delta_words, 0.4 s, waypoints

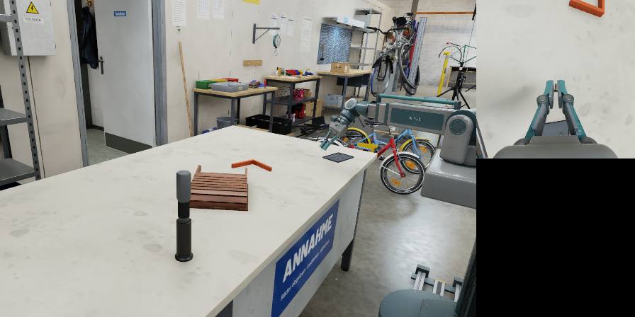R 431 444 1596, -57 81 -16, -64 -31 70, 6. Base. Camera 540, 1 31 95, 100 -4 0

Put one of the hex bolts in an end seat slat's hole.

R left 73 up 3 near 76 tipaway 17 ccw 23 tipright 1 close 3 B500500500
